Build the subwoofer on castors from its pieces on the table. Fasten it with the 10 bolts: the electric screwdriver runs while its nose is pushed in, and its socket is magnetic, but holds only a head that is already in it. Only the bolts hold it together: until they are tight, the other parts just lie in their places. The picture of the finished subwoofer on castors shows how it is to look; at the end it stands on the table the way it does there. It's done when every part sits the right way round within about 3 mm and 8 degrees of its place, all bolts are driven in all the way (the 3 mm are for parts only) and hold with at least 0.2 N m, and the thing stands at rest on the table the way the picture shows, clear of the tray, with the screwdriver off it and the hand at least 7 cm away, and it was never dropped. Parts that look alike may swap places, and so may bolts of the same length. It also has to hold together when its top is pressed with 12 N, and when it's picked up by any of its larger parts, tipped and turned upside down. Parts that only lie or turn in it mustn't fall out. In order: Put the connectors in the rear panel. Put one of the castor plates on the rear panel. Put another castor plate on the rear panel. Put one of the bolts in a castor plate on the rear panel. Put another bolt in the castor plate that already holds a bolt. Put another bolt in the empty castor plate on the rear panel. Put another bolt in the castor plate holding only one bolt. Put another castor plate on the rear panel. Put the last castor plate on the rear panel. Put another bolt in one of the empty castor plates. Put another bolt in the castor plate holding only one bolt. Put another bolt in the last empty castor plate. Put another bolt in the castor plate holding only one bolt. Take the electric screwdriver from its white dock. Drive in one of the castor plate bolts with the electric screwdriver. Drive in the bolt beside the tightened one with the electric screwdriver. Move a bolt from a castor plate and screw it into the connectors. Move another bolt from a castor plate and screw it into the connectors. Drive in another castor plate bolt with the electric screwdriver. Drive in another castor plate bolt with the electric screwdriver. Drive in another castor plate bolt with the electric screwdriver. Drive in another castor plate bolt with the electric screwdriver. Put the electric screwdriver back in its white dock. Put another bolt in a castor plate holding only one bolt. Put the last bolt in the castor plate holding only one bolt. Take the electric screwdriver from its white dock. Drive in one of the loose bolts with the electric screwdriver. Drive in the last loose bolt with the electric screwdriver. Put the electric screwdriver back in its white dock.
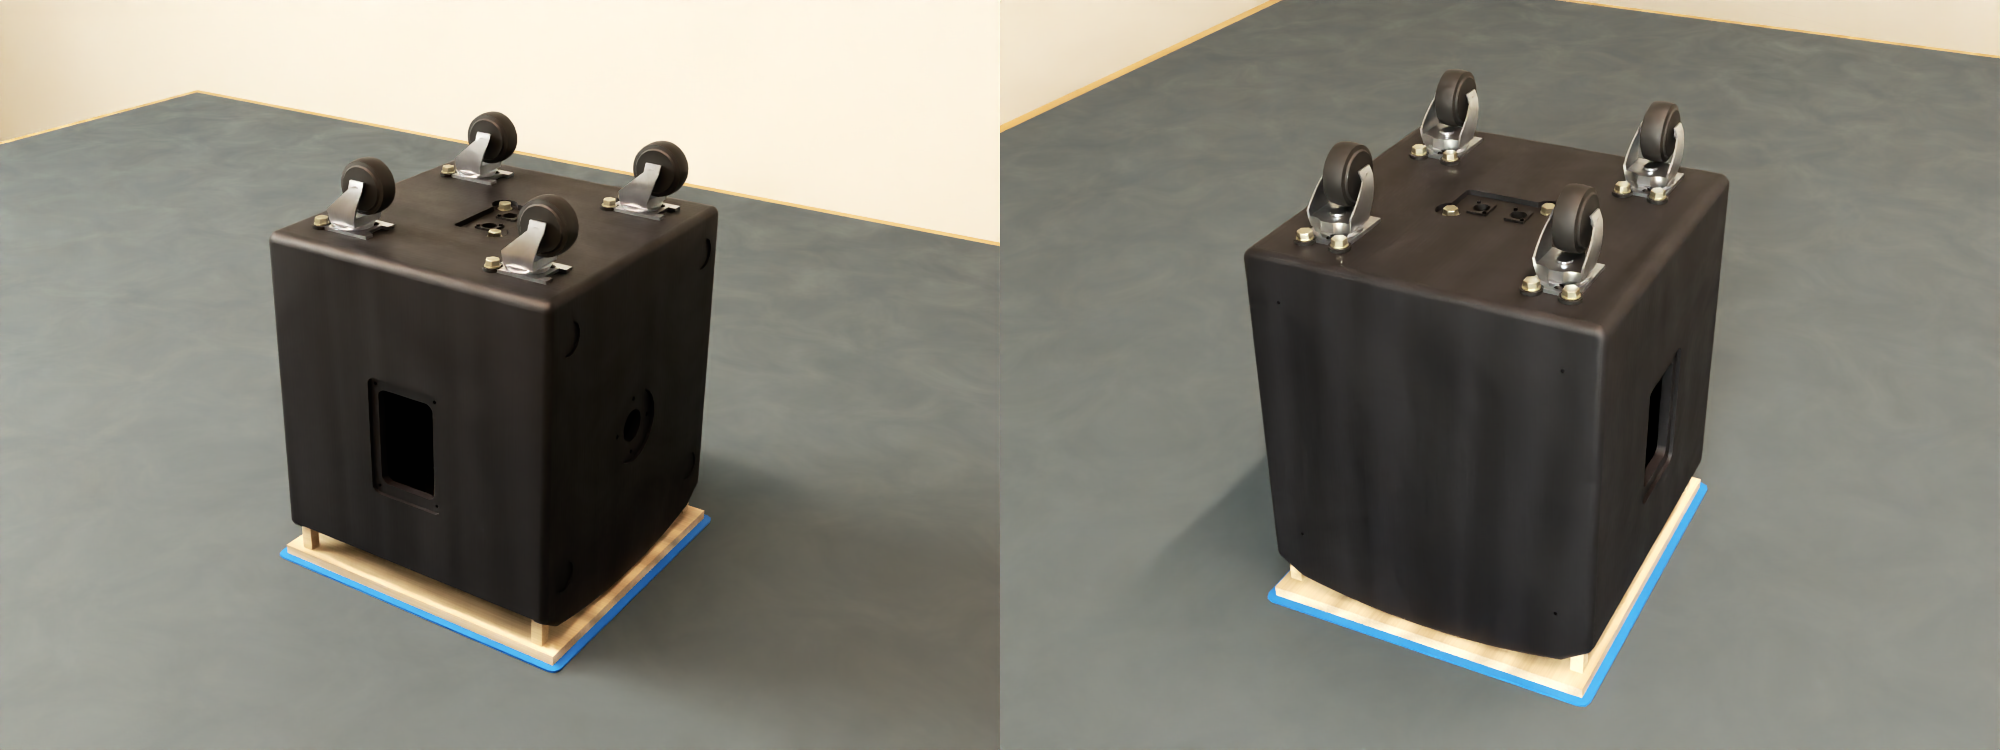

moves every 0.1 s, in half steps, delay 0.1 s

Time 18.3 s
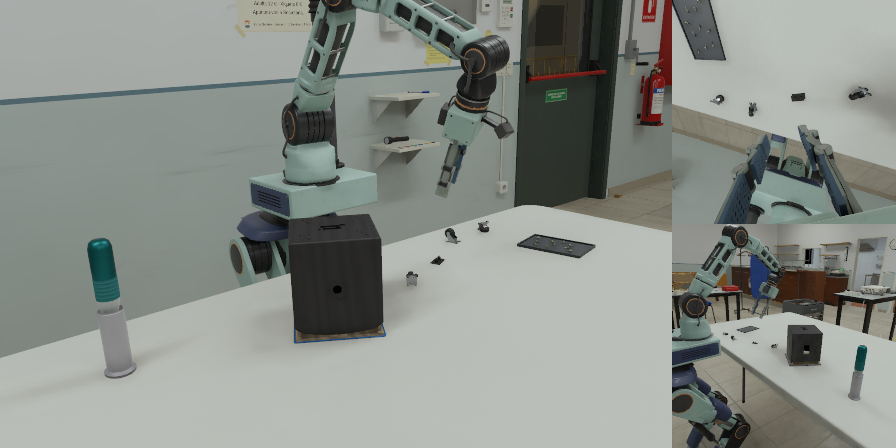C517 R560566548483587546454534418048e513466569

R518554491512484529500
R520554495502488532500
R518554495494494534500
R516550497490498535500
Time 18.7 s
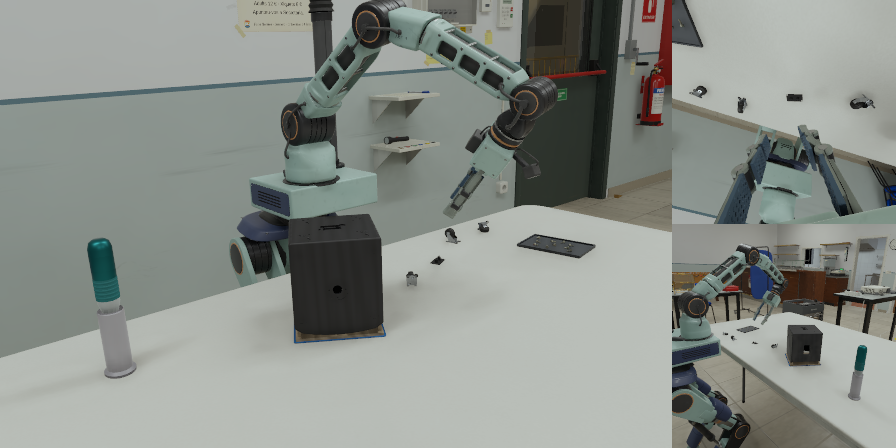C517 R564577546460576551457533416048e529484558

R512548497488500535500
R512550497486504535500
R508552500486506531500
R500552502487504525500
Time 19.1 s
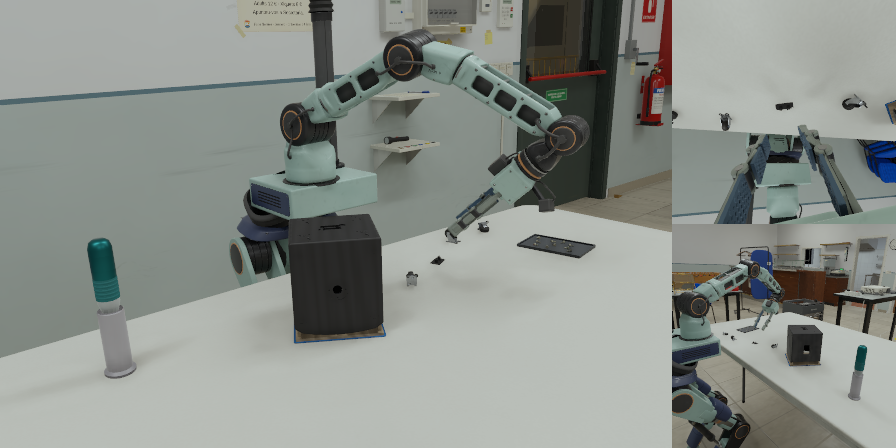C517 R567589545439565545449511415048e547505559

R494548506491502516500
R488538509496502506500
R486524509
R490510505
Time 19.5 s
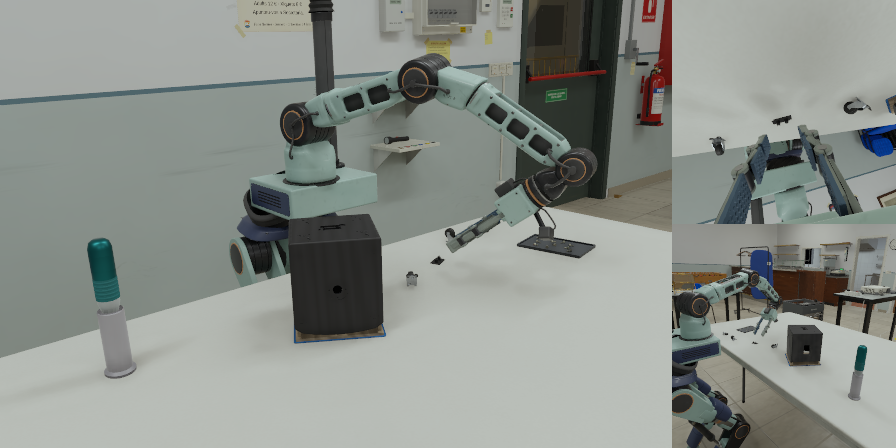C517 R565598546433561543447501415048e550511559

hold
hold
hold
hold
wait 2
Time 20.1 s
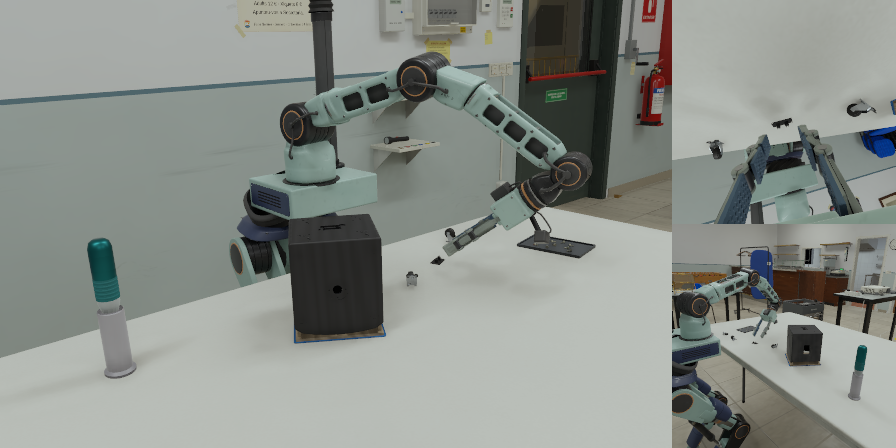C517 R564599547434561543447501415048e549510559

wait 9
R500502500
R496504502
R494504504
R492504504
R492504504
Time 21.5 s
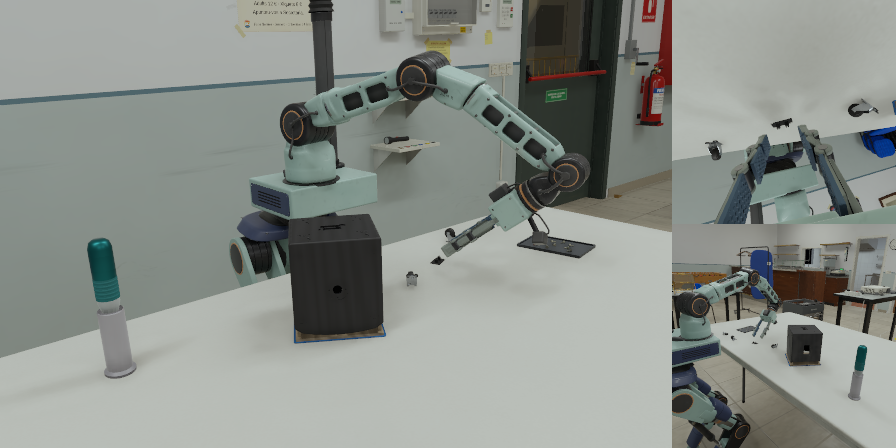C517 R563600547433561543447501415048e549510559

R492504504
R494504504
R492504506
R492506506
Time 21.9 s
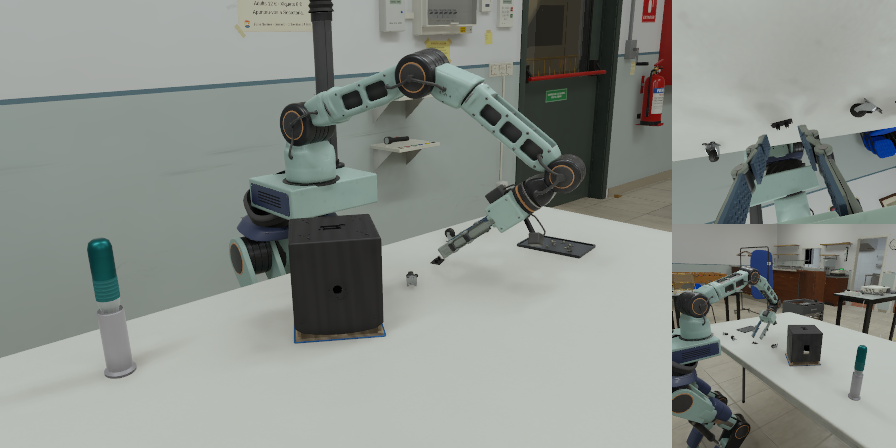C517 R562601549433561543447501415048e548508559

R492506506
R492506504
R494504504
R494504504
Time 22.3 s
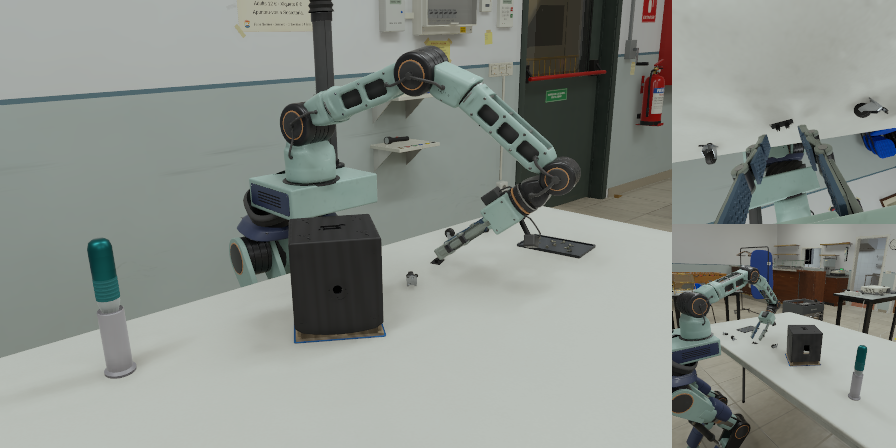C517 R560602550433561543447501415048e548507560

R492506504
R492506504
R492506502
R492506504
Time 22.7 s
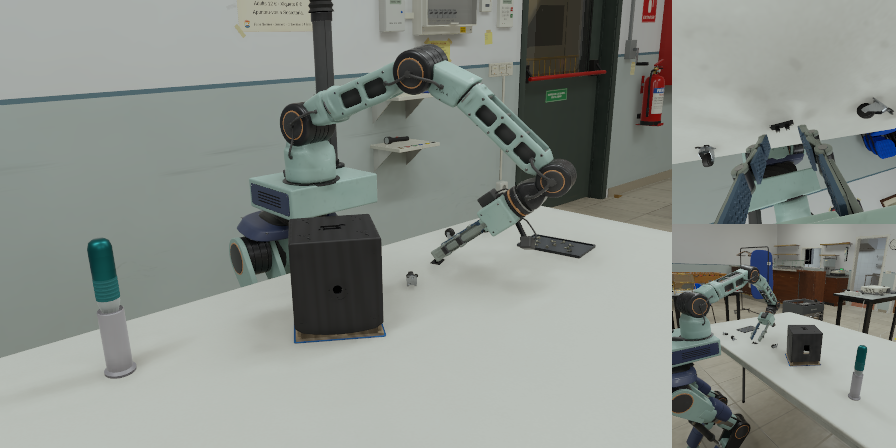C517 R558603551434561543447501415048e547506559

R492508504
R496508504
R498508502
R500508500
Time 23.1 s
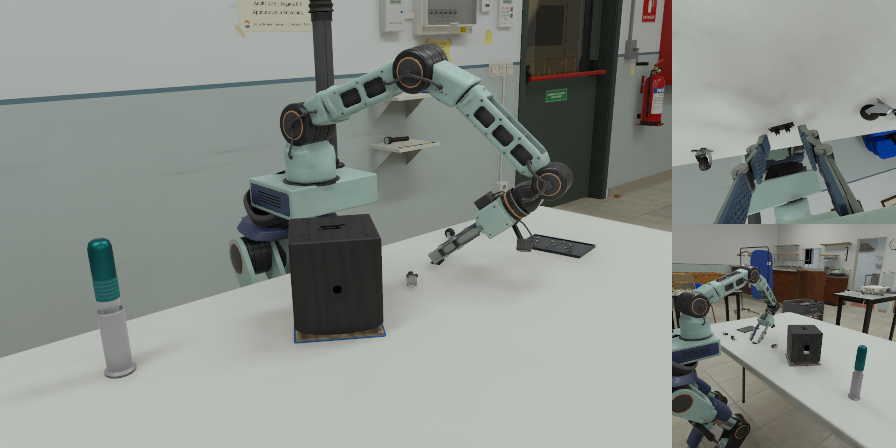C517 R557605551434561543447501415048e547506559

R500506500
R500506500
R500504500
R502502498
